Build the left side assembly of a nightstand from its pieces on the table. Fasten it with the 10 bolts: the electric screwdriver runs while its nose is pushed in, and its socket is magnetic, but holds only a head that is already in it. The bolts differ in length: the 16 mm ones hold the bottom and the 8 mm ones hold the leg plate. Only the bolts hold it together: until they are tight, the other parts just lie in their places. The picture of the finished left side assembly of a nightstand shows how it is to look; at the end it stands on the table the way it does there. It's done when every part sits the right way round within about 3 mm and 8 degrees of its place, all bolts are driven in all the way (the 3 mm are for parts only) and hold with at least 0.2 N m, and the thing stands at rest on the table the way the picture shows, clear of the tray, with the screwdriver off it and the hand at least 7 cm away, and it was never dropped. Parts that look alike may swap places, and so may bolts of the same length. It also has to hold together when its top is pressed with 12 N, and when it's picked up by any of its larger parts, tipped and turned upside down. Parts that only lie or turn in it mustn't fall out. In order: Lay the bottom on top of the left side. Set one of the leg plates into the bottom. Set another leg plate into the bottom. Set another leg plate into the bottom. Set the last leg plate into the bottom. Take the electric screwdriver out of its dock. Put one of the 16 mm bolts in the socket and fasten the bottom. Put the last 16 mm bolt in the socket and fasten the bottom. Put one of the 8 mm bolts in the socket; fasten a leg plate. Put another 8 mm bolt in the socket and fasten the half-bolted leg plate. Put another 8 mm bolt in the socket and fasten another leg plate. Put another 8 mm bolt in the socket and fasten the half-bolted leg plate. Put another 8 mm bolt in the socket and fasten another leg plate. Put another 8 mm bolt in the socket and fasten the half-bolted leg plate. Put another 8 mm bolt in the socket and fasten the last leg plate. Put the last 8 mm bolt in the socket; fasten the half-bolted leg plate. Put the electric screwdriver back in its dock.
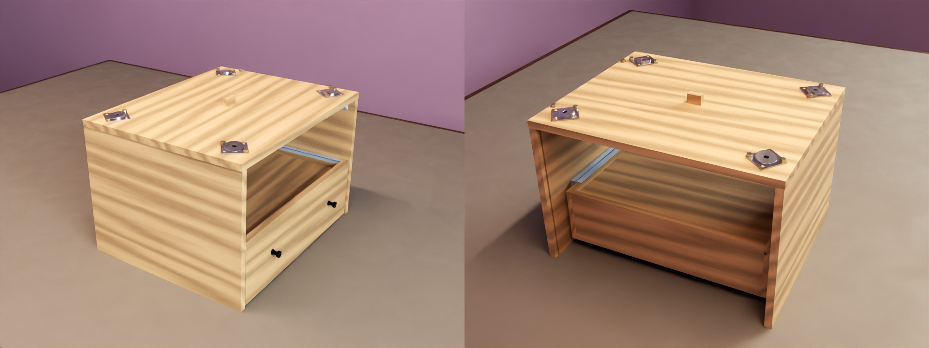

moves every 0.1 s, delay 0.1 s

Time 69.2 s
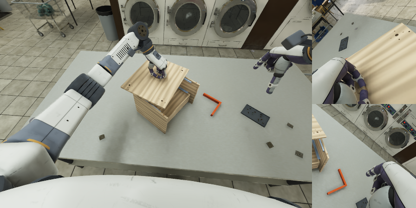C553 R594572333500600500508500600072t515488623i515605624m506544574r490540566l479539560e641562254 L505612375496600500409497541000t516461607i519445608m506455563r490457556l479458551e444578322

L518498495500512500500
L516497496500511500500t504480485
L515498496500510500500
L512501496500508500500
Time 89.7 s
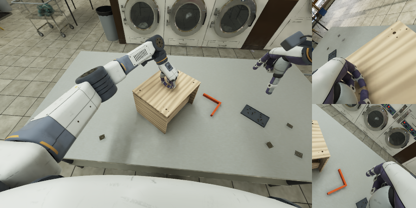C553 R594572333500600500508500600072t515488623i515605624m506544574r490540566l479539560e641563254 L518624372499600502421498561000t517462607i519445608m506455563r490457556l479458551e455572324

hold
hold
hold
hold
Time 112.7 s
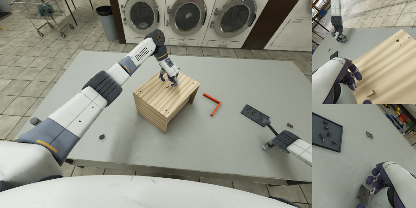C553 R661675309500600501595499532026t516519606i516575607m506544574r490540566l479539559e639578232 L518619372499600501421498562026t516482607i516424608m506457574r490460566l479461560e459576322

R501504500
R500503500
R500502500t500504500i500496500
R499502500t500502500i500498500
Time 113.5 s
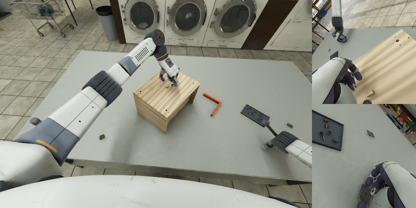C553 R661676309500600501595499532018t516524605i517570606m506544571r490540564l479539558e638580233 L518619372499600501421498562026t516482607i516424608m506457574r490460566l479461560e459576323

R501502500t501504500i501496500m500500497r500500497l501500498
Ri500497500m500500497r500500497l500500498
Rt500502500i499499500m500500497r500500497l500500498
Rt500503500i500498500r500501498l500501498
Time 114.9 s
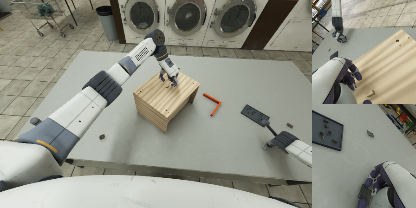C553 R662676309501600501595499532014t517527605i517568607m506544567r490542559l478541554e639580233 L518619372499600501421498562026t516482607i516424608m506457574r490460566l479461560e459576323

hold
R502504496499501500500t501503500i501496499
R501503498
Rt500503500
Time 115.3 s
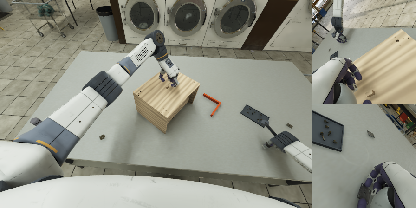C553 R662677309501600501595499532013t517527606i518567607m506544567r490542559l478541554e635587229 L518619372499600501421498562026t516482607i516424608m506457574r490460566l479461560e459576323

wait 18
Rt499503500
hold
hold
hold
hold
hold
hold
hold
hold
hold
hold
Ri500496499
hold
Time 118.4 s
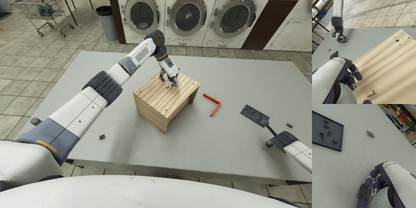C553 R662676309501600501595499532013t517527606i518567607m506544567r490542559l478541554e635587229 L518619372499600501421498562026t516482607i516424608m506457574r490460566l479461560e459576322

hold
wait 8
Rl501500500
R501503498m500500499 L501499499498499500500
R501502498r500500499 L501497498496497499500
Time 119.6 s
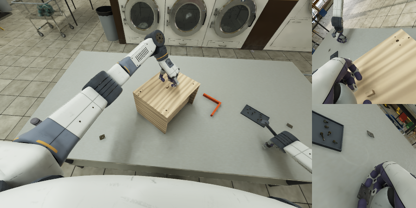C553 R662676309501600501595499532013t517527606i517567607m506544567r490542559l478541554e635587229 L518619372499600501421498562026t516482607i516424608m506457574r490460566l479461560e459576322

R501501498m500501498l500500499 L502496498494495498500
R500498499i501497499 L502496497493494498500
R500494499 L503495496491493497500
R497485500500500501500t500502499m500500501 L502494496490492496500
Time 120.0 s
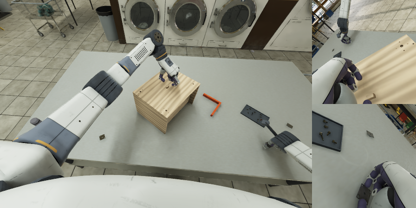C553 R662676309501600501595499532014t517527606i518567607m506545565r490542558l478541553e635586228 L519618371501600494418505556026t516482607i516424608m506457574r490460566l479461560e459576322

R493473501501500503500i500498499 L502494496490492496500
R485467504502501506500l500500501 L501494496489491496500
R474468507503502511500r500500501 L502494495489491496500
R465472510504503515500 L502494495489491497500
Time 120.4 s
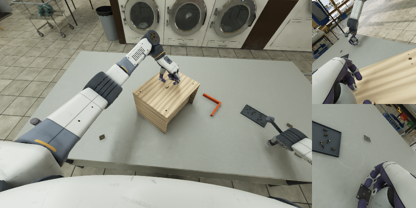C553 R658667310497600502595503532013t516527606i518567607m506545566r490542558l478541553e639578227 L520615369508598480412517545026t516482607i516424608m506457574r490460566l479461560e458577322

R460475513505503517500 L502494496489491496500
R459477513506503518500l501500500e505482502 L502494496489491496500
R457476513506503518500m500499501 L502494495489491496500
R456476513506503519500 L502494495489492496500
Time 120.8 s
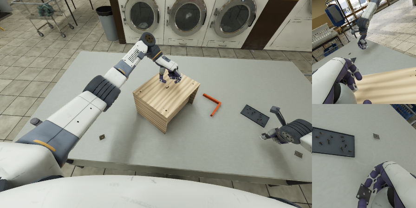C553 R642656314475596510593522528013t516527606i518567607m506545566r490542559l478541554e641570227 L521613366517592466408528529026t516482607i516424608m506457574r490460566l479461560e457580321

R457478513506503519500 L501494495489492496500
R458478513506502519500 L502495495489491496500
R458478513505503518500 L502495495489491496500
R458477513505503518500 L501495495489491496500
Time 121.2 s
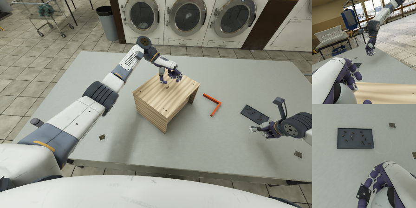C553 R623646320451585519586543527013t516527606i518567607m506544567r490542559l479541554e642566227 L522610364527585455408536513026t516482607i516424608m506457574r490460566l479461560e454585319

R457477513506503519500 L501494494489491496500
R458478512506503518500 L502494494489491496500
R457479512506503518500e497513500 L502494494489492496500
R456479512506502518500 L502495495489491496500
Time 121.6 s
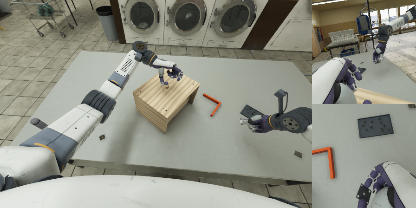C553 R604636326432568528574562528013t516527606i518567607m506544567r490542559l479541554e642569227 L524607361538575446409542495026t516482607i516424608m506457574r490460566l479461560e451592316

R456479513506503518500 L502495495489491496500
R457479513506503518500 L502495494489491496500
R456478513506503519500 L502495493489492496500
R456478513506503519500 L501495493489492496500e491516487
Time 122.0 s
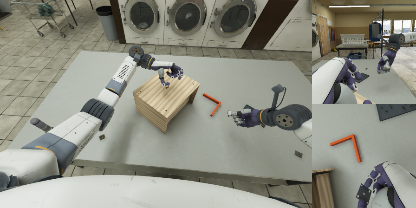C553 R585626331419546536557576531013t516527606i518567607m506544567r490542559l479541554e639578228 L525604359549564441414545476026t516482607i516424608m506457574r490460566l479461560e448599311

R455479513506503518500 L502495494489491496500
R455480512506503518500i500498500 L502495494489491496500
R454481512506503518500 L502495494489491496500
R454480513506503518500 L502494494489491496500e487513487
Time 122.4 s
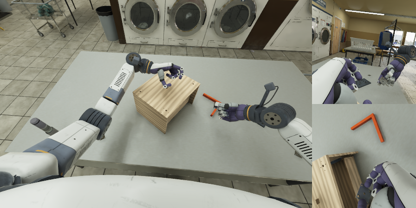C553 R566616337412520543537586535013t516527606i518567607m506544567r490542559l479541554e632592231 L526602356560551439420544459026t516482607i516424608m506457574r490460566l479461560e445606305

R455479513506503517500 L501494494489491496500e482510488
R457479513505503517500 L502495494489492496500e481508489
R460481511505503516500 L503497493491493497500
R466485509504502514500 L506499492493494498500e490508489
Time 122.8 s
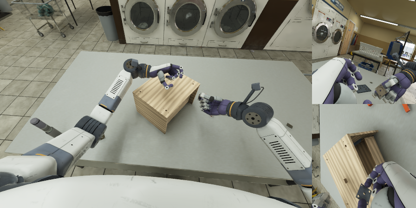C553 R550608341412497547519589541013t516527606i517567607m506544567r490542559l479541554e621607237 L527599354569540440428541444026t516482607i516424608m506457574r490460566l479461560e439611300

R476489507503501510500 L508500491495495498500
R485494504502501506500 L509501491496497498500e494504494
R494497502 L509503492497498499500
L508503493e496501498
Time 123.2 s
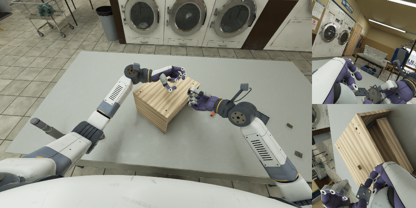C553 R537601345415479548504589545013t516527606i517567607m506544567r490542559l479541554e611615241 L530598350575531442434538435026t516482607i516424608m506457574r490460566l479461560e436614296

L509503494
L507502495
hold
hold
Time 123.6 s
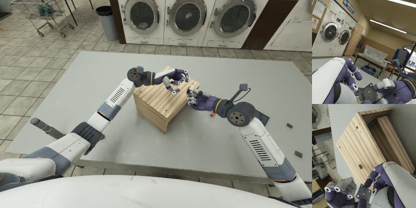C553 R536601345415478549503589546013t516527606i517567607m506544567r490542559l479541554e611615241 L534599347576530442435537434026t516482607i516424608m506457574r490460566l479461560e435614295

hold
hold
L500501500
hold
hold
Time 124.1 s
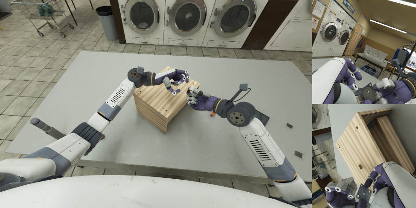C553 R536601345415478549503589545013t516527606i517567607m506544567r490542559l479541554e611615241 L534600347576530442435537434026t516482607i516424608m506457574r490460566l479461560e435614295

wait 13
Rt500501500
hold
hold
Rt501503500i501497499
hold
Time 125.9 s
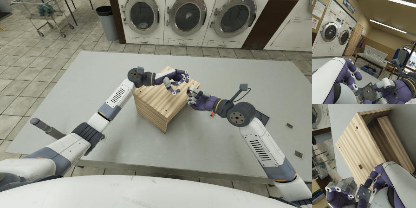C553 R536601345415478549503589545013t516527606i517567607m506544567r490542559l479541554e611615241 L534600347576530442435537434026t516482607i516424608m506457574r490460566l479461560e436614295

L501500500500499499500
Rt500503499 L502501499499498498500
L504503497499496497500
L505504496498494496500
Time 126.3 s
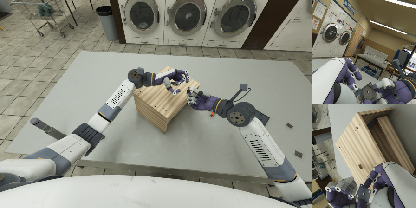C553 R536601345415478549503589545013t517527607i518567607m506544567r490542559l479541554e611615241 L534600347577529443436537433026t516482607i516424608m506457574r490460566l479461560e436615294

L506505495498493496500
L507504496499495497500
L508503496
L508502496500499500500
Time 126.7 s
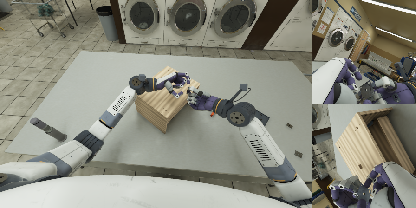C553 R536601345415478549503589546013t517527607i518567607m506544567r490542559l479541554e611615241 L537601346583524449444539427026t516482607i516424608m506457574r490460566l479461560e437619289

L506502496
hold
L501500499
Ri500497499 Lt500498500i500503500
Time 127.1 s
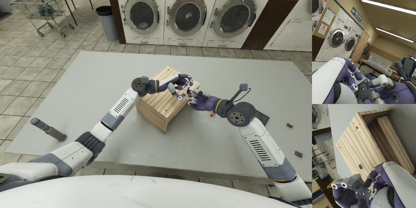C553 R536601345415478549503589545013t517527607i518567607m506544567r490542559l479541554e611615241 L539602344583524450445539426026t516482607i516424608m506457574r490460566l479461560e438620288

Lt500498499i500502499
Lt500496499i501504499m500500497r500500497l500500498
Lt500496499i500504499l501500497
Lm500500497r500500497
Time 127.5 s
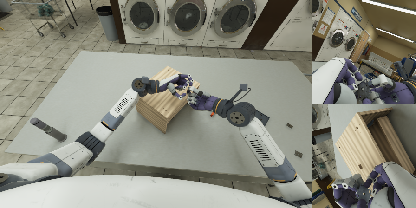C553 R536601345415478549503589545013t517527607i518567607m506544567r490542559l479541554e611615241 L539602344583524450445539426023t516480606i516427607m506457574r490460566l479461560e438620288

Lt500498500i500502500m500500497r500500497l501500497
Lt500497500i500503500m500500497r500500497
Lt501497500m500500497r500500497l500500498
Lt501497499i501503499m500500497r500499497l500500498
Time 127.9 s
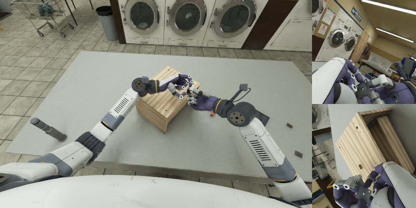C553 R536601345415478549503589545013t517527607i517567607m506544567r490542559l479541554e611615241 L539602344583524450445539426017t516476606i517431607m506457569r490460561l480461555e438620288

Lt501497499i501503499m500500497l500499498
Lr500499498
Lt500497500i500503500m500499498r500499498l500499499
Rt501503498 Lt500497500l500499499
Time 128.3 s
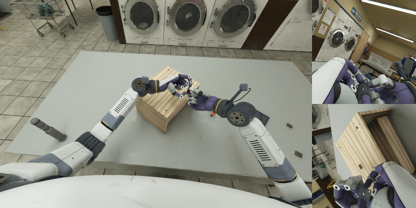C553 R536601345415478549503589545013t516527607i517566607m506544567r490542559l479541554e611615241 L539602344583524450445539426014t517473605i518433606m506457565r490459558l479460553e438620288

Li500504500r500499499
Lt500497499l500499499
Lt500496499l500499500
Rt500503499
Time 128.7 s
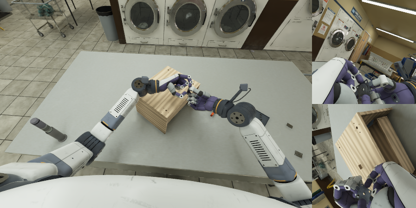C553 R536601345415478549503589545013t517527606i517567607m506544567r490542559l479541554e611615241 L539602344583524450445539426013t517473606i517433607m506456564r490458557l479459552e438620288

Lm500500501r500500501l500500501
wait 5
Rt500502499i500498499
Rt500501500i500499500
Rt500499500i500501500 Lt500498500
